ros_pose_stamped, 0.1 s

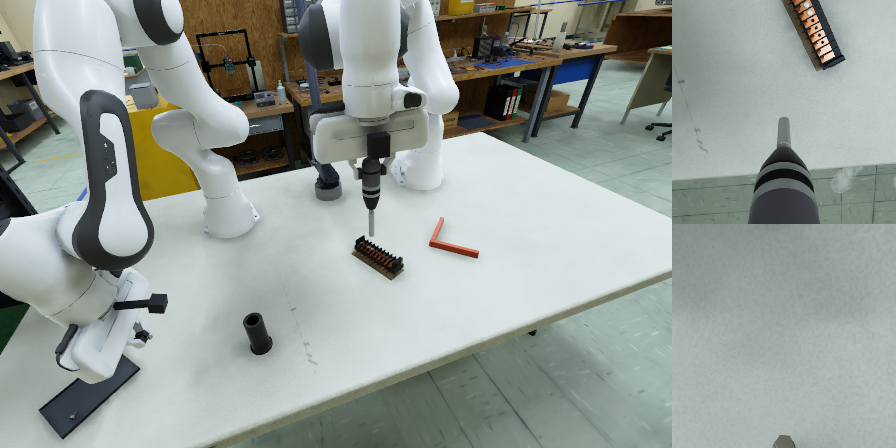R 527 -533 861, -1 29 -96, 98 -18 -6, 3. L 508 -45 1098, 0 0 -100, 9 100 0, 35. Camera 993 -254 1360, -78 21 -59, 31 95 -7
right_pose: {position: {x: 0.5265, y: -0.5333, z: 0.8612}, orientation: {x: -0.764, y: -0.628, z: -0.090, w: 0.114}}
right_gripper: {position: 0.0028}
left_pose: {position: {x: 0.5080, y: -0.0451, z: 1.0978}, orientation: {x: 0.045, y: 0.999, z: 0.001, w: 0.002}}
left_gripper: {position: 0.0355}

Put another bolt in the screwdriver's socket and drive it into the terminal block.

right_pose: {position: {x: 0.5252, y: -0.4801, z: 0.8736}, orientation: {x: -0.747, y: -0.631, z: -0.131, w: 0.166}}
right_gripper: {position: 0.0001}
left_pose: {position: {x: 0.5080, y: -0.0450, z: 1.0989}, orientation: {x: 0.045, y: 0.999, z: 0.001, w: 0.002}}
left_gripper: {position: 0.0004}
